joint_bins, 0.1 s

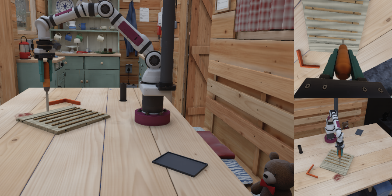R joints 5 40 70 -23 82 13, 489 -43 952, 1 0 -100, 67 74 1, 30. Camera 188 1221 1149, -13 -97 -22, -99 12 2

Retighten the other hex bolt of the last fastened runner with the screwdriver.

134 121 139 130 122 124 2
